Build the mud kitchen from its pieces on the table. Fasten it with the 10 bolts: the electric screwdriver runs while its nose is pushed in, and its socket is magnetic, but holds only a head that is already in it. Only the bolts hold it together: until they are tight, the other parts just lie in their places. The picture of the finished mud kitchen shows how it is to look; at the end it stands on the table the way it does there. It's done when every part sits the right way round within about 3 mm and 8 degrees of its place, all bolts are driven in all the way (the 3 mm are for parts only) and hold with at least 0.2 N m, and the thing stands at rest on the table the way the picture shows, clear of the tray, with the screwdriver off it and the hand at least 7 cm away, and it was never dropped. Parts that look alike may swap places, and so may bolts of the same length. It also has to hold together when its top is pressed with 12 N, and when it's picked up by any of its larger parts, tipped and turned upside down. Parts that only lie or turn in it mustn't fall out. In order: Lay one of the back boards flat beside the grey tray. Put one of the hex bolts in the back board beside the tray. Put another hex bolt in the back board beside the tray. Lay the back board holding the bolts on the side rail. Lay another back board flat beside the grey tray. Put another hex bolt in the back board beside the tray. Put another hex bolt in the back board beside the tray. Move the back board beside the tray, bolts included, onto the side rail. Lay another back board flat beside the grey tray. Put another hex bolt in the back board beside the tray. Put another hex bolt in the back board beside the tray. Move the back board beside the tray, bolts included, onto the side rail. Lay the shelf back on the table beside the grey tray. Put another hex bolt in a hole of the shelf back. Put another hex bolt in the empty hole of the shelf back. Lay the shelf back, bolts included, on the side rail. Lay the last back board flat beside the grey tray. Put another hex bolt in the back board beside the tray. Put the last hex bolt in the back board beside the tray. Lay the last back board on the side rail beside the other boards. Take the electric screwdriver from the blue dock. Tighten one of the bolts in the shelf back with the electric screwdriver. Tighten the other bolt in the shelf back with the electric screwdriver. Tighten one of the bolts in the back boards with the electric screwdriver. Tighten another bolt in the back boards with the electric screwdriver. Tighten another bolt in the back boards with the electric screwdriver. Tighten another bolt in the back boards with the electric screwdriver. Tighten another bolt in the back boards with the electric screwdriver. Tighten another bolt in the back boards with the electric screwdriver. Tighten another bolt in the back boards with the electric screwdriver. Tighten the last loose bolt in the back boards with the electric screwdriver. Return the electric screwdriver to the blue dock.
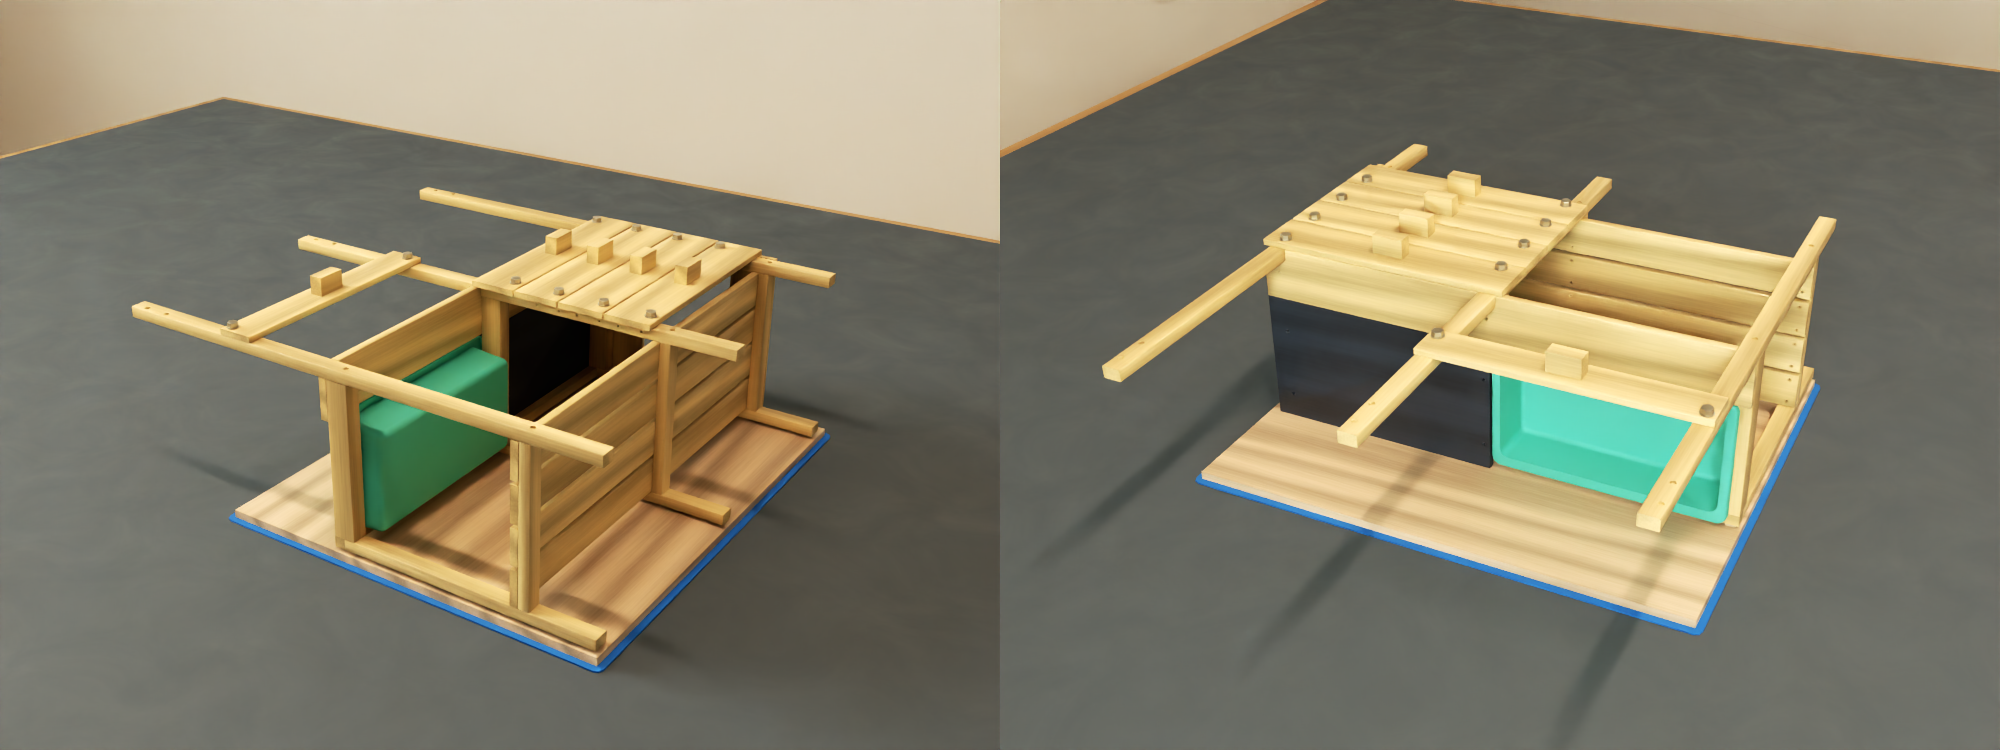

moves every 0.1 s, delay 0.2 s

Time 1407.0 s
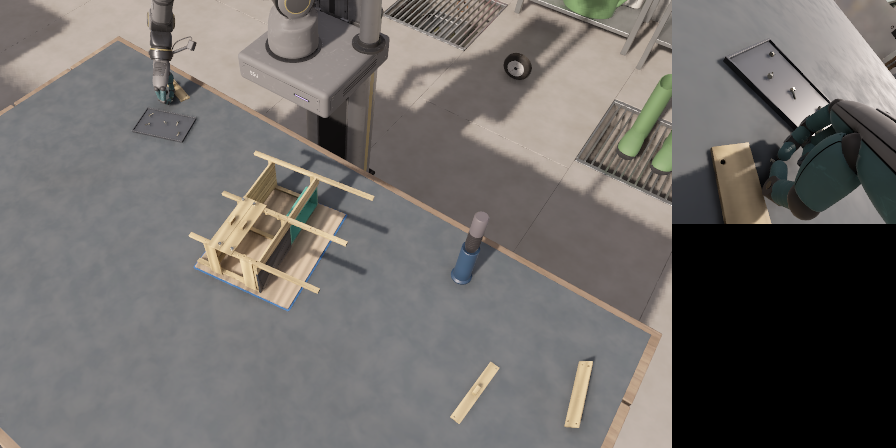C553 R384783568508600498479500402000t515531590i516548591m506537557e415676557

hold
Rm500500501
hold
R500498500
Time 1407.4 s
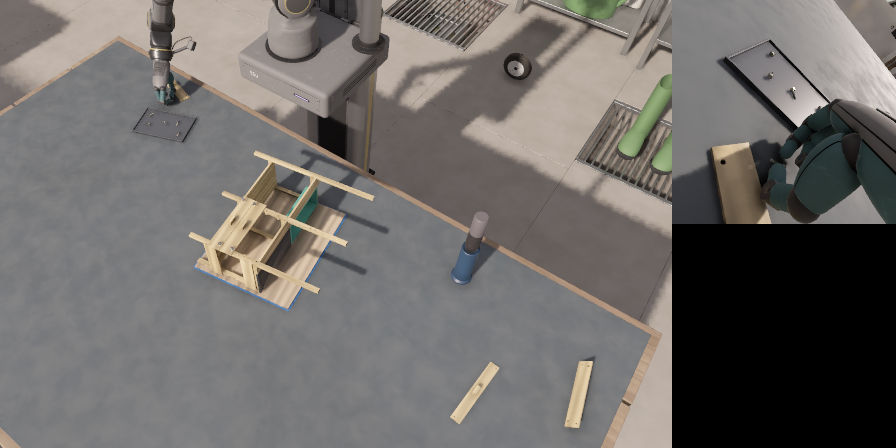C553 R384783568508600498479500402003t515528590i515551591m505536562e415676557

R500497499
R500496499
R499494500
R488484508
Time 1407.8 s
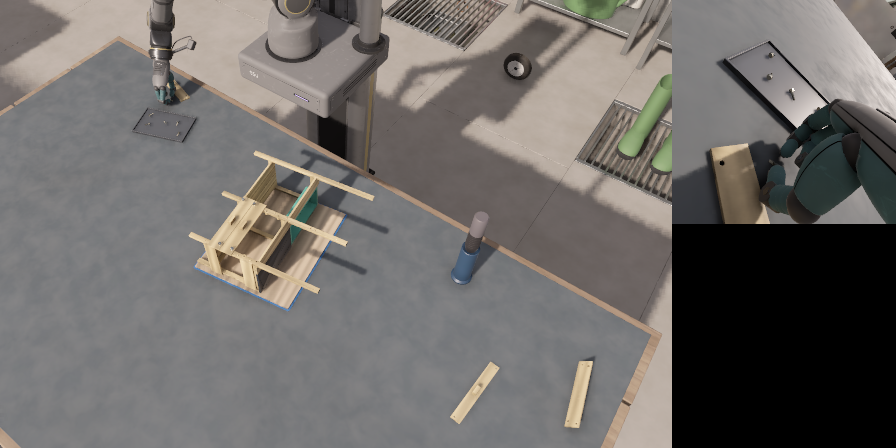C553 R384782568508600498479500402005t515527590i515552591m505536562e415675557

R477473515
R478476515
hold
R497497502
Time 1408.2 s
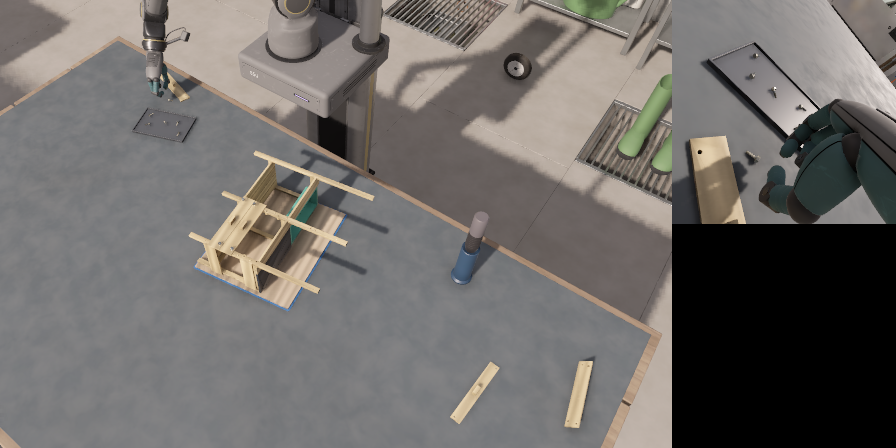C553 R379776571508600498479500402005t515527590i515552591m505536562e416673558

hold
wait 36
R501501499500501500500
R502503499
R504506498500502500500
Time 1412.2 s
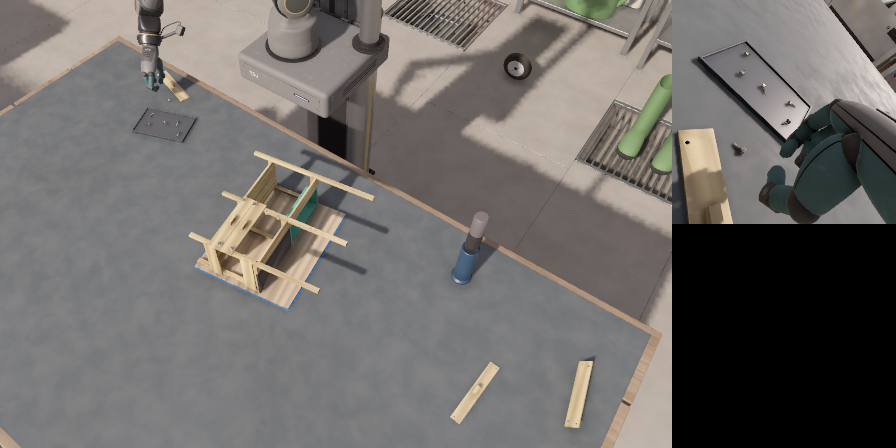C553 R377774572508600498479500402005t515527590i515552591m505536562e416673560

R506509497500502500500
R507511495
R507511494500501500500
R506509495
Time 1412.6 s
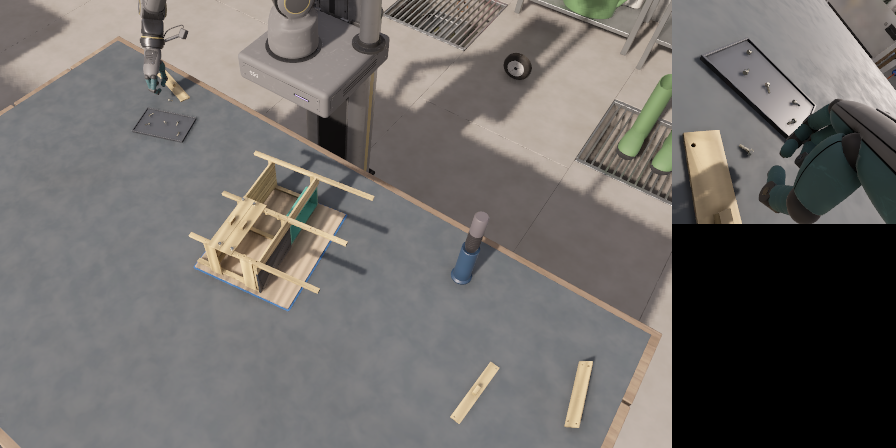C553 R379777571508600498477500403005t515527590i515552591m505536562e416673559

R504506496
hold
hold
hold
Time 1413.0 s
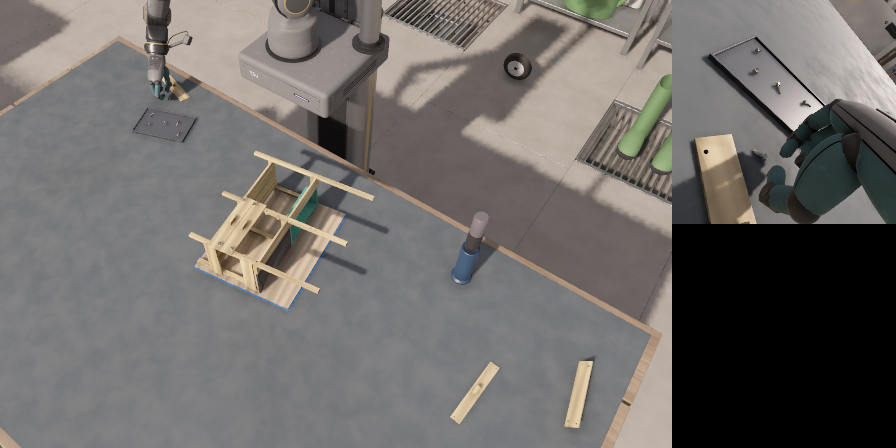C553 R381780570508600498476500403005t515527590i515552591m505536562e415674559

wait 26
R501501499
R504503497
R506504496
R507505494
R506505495
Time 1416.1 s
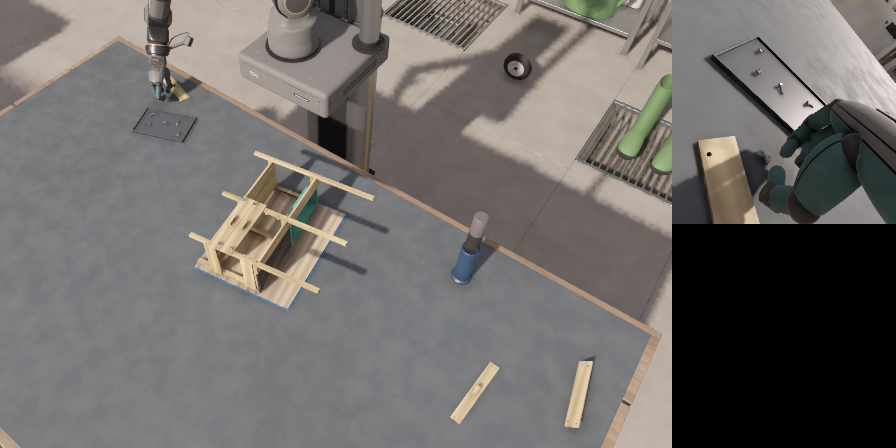C553 R382781569508600498476500403005t515527590i515552591m505536562e415675559

R504506496
R502506498
hold
R500503500
